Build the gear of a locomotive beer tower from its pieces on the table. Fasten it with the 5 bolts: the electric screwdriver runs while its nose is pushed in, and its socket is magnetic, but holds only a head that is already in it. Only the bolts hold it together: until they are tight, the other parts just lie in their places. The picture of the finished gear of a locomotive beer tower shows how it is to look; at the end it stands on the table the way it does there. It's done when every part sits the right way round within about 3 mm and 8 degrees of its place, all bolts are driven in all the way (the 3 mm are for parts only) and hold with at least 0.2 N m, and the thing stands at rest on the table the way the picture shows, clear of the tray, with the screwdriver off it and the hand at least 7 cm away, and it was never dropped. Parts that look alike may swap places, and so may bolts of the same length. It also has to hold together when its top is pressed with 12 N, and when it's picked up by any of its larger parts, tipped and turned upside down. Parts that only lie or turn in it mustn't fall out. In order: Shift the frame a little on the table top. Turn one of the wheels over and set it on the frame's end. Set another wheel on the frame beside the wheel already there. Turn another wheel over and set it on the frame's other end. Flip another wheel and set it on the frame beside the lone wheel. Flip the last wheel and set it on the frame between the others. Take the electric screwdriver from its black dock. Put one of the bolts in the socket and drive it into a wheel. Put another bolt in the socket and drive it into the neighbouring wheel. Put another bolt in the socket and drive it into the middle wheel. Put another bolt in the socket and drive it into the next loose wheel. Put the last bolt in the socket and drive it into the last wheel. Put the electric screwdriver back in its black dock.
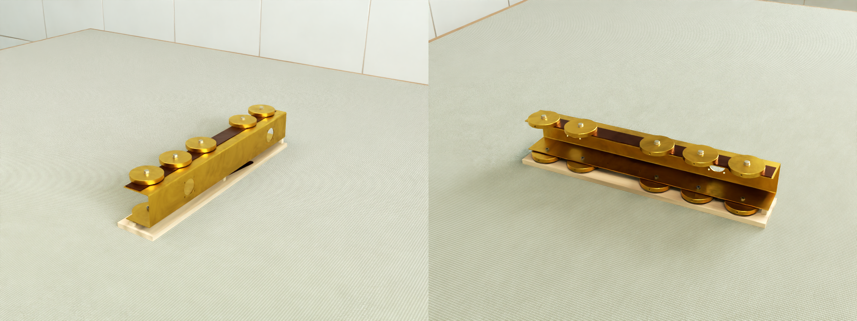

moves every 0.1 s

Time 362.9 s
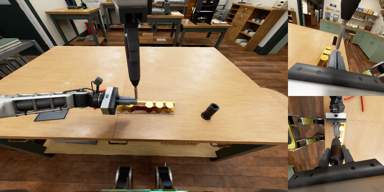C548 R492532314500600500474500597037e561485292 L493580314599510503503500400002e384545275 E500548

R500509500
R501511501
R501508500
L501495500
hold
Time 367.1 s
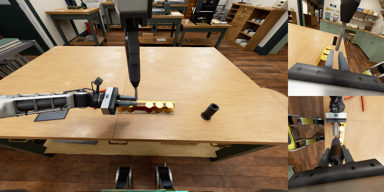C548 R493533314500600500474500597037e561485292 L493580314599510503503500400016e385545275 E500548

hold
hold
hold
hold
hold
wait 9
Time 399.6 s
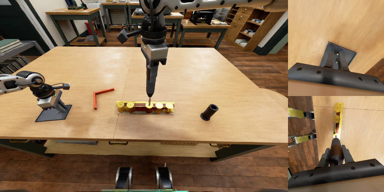C548 R507559325500600500474500597037e573498297 L388616327500600500527500404014e376531262 E500548

L500500500500500500509
hold
hold
hold
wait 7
L500498501
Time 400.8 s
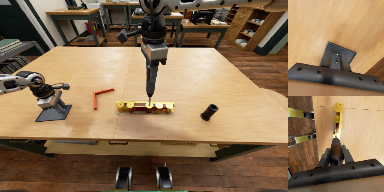C548 R507559325500600500474500597037e573498297 L388616327500600500527500404023e376531262 E500548

L500496501500501500500
L500494501500505500500
L500494500500511500500
L500495501500519500500
L499497501500526500500
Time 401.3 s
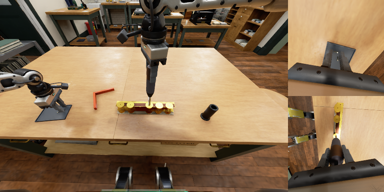C548 R507559325500600500474500597037e573498297 L388613327500600500511500401023e376530262 E500548

L499499502500530500500
L500499502500532500500
L500499502500533500500
L500499502500533501500
L500499502500533501500
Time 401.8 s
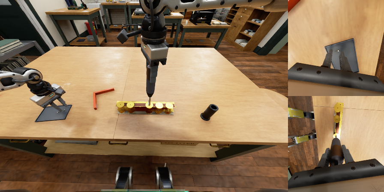C548 R507559325500600500474500597037e573498297 L387613328500600500454500411023e376531262 E500548

L500499502500533500500e501497503
L499499502499533500500
L499499502500533500500
L500499502500531500500
L500499501500528500500
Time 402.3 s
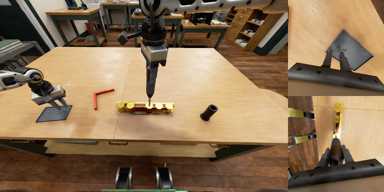C548 R507560325500600500474500597037e573498298 L387613329500600500412500453023e376531263 E500548

L500499501500521500500
L500499501500513500500
hold
hold
hold
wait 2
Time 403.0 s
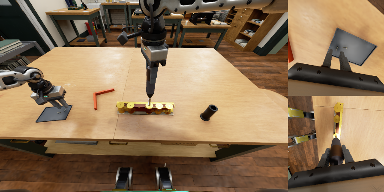C548 R507560325500600500474500597036e573498298 L387612329500600500404500473023e376531263 E500548

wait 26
L500500500500501500496
L499502500
L499503500500501500492
L500506500500502500500
L500508500500502500500
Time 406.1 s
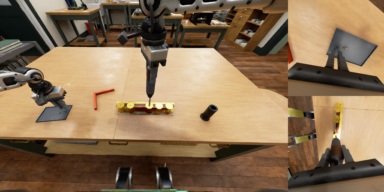C548 R507560325500600500474500597036e573498298 L387614329500600500403500475011e376532263 E500548

L500509500500502500500
L500508500
L500506500
L500504501500500500503
L500502501
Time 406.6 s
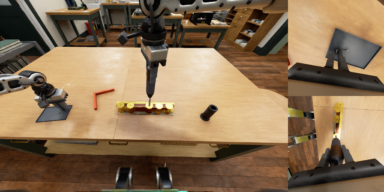C548 R507560325500600500474500597036e573498298 L387617329500600500403500477014e377533264 E500548

L500501500500500500496
L500501500500500500493
hold
L500501500500500500495
hold
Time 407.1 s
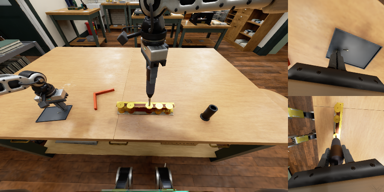C548 R507560325500600500474500597036e573498298 L387617329500600500403500477002e377533264 E500548

hold
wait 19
R501502501
R501500501
R500499500
R500498500501499500500
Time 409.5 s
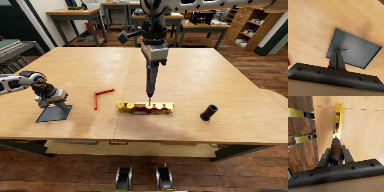C548 R507559325500600500474500597036e574498297 L387617329500600500403500477002e377533264 E500548

R500498500500497500500
R500498500500496500500
R500497500500497500500
R500496500
R500495500500499500500
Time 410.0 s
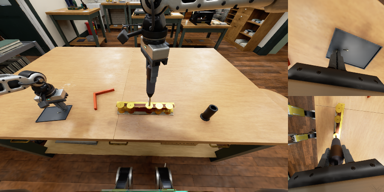C548 R507559324500600500470500595036e574498297 L387617329500600500403500477002e377533264 E500548

R499495500
hold
hold
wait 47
R500498500 L500499500
R500497500 L500495500
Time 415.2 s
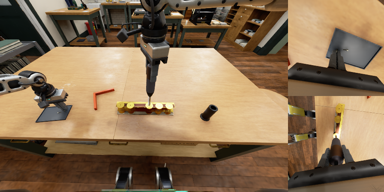C548 R507558324500600500469500595036e574498297 L387617329500600500403500477002e377533264 E500548

R500494500 L500488500
R500489500 L501480500500499499500
R499482499 L504476499499497497500
R497475497 L511476497499494493500
R493469493500501500500 L519479494499489488500
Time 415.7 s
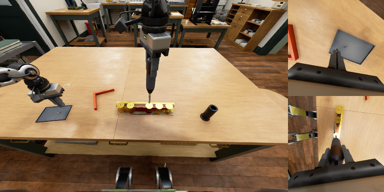C548 R506551324500600500469500595036e573495296 L389607328505600499404505472002e375531260 E500548

R487465489500502500500 L527483493498484483500
R482465485501502500500 L533486492496480478500
R478467482501502500500 L536489491495479476500
R479473482500503500500 L537489490493479476500
R483481486e485488493 L538488490491480475500
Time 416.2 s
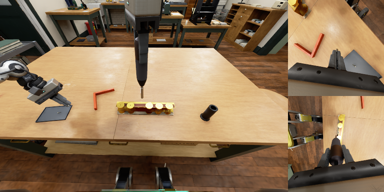C548 R497534316500600500473500596036e565487293 L406600324542591500427534440002e373531255 E500548

R489490492500501500500 L538489491489481475500
R495497496 L537489491488482475500
R498501499 L536488491486483475500
L535487490484484475500e499501497
L535486491483486475500
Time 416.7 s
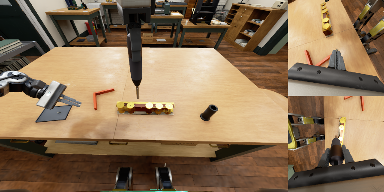C548 R494532314500600500474500597036e562485292 L426594319578563501470539413002e372534251 E500548

L535486491482488475500
L535487490481490475500
L534486490481491476500
L534486491482493478500
L535488493485495481500
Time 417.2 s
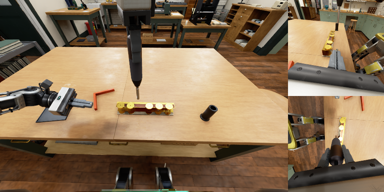C548 R494533314500600500474500597036e562486292 L445586314597524502499512401002e373537253 E500548

L538491495489497486500
L541495498493499492500e505505516
L544498500497500496500
L546500501
L548501501
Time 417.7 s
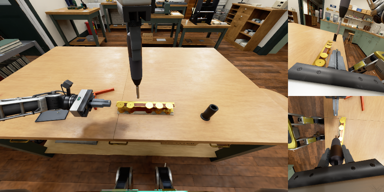C548 R494531314500600500474500597036e562485291 L467583313599510502502500400002e376540261 E500548

L548501502
L545500502
L540500502e515507523
L532500501
L522500501
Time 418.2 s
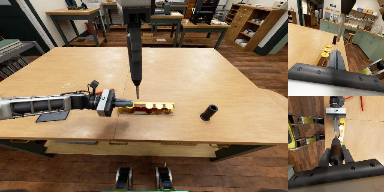C548 R494532314500600500474500597036e562485292 L490584314599510502502500400002e384545274 E500548

L512500500
L505499500
hold
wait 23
R499500499
R497503499
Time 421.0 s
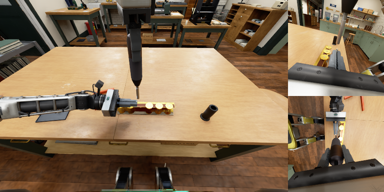C548 R494532314500600500474500597036e562485292 L493584314599510503503500400002e385546275 E500548

R496505498
R496506498
R497505499
R499503500 L500499500
R500502500
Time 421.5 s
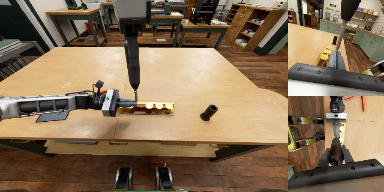C548 R492536313500600500474500597036e561486293 L493583314599510503503500400002e385546275 E500548

R500504500
R500509499
R500510499
R501507499 L501497500500500499500
hold
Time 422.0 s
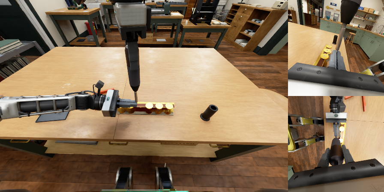C548 R492538313500600501474499597036e562487293 L493584314599512503503500400002e385546275 E500548

R500504500
R500502500
R499497499
R500495499 L500497500
R500496500
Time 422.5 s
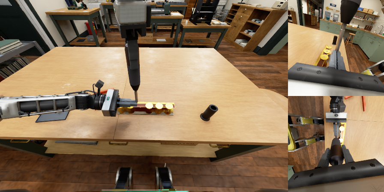C548 R492537313500600501474499597037e561487293 L493583314599511503503500400001e385546275 E500548

hold
hold
hold
hold
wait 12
L500500500500500500515
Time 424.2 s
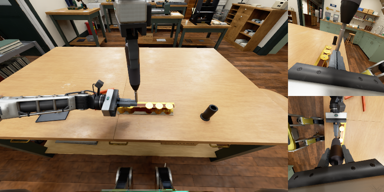C548 R492537313500600500474500597037e562487293 L493583314599510503503500400001e385546275 E500548

hold
hold
hold
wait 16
R500498500
R500496500
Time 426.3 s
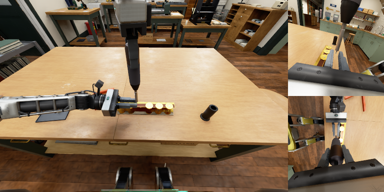C548 R492537313500600500474500597037e562487293 L493583314599510503503500400016e385546275 E500548

R500493500 L499500499
R499489499 L495500499
R499487499 L488501499
R499486500 L477500500499500500500
R500488500 L468500499498500501500
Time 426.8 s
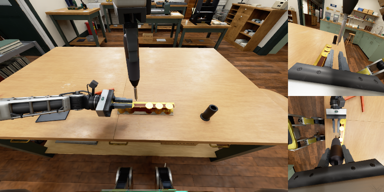C548 R492531313500600500474500597037e561486292 L486583314599511503503499400016e383545272 E500548

R500491500 L463501499493499503500
L462503500487498504500e488483483
R499500502 L465504502480496507500
R497504504 L469505503475495510504
R494511508 L472505503471493511500
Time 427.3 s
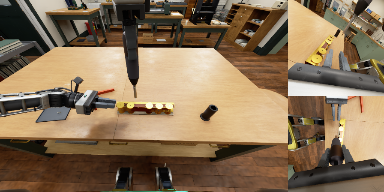C548 R491532315500600500474500597037e560486292 L467586314597524504512468406020e377536263 E500548

R491518512e490507506 L474506504469492511500
R488525517 L474507503469490512500
R486530520 L473508503470488512500e496492490
R486530519 L473507503470487512500
R489527514 L473506503470486512503e496497490
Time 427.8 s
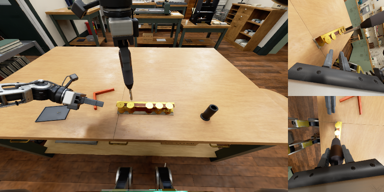C548 R485546324500600500474500597037e553492297 L453589316588547503540429442020e375530258 E500548

R494521509e493509506 L472505504472484512500
R497516505 L472506503473482512497e497498491
R498510502 L472506503473481512500
R499507500 L471507503474480512500e498501494
R500501500 L471504504475479512500
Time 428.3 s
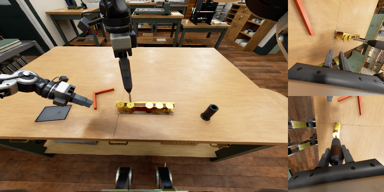C548 R483553326500600500474500597037e550496299 L437591318574567503567426497020e373528254 E500548

L471505503476478512500
L471505504478477513500
L471505503479476513500e499500497
Re500496500 L472505502480474512505
L472506502481473512500e500499499
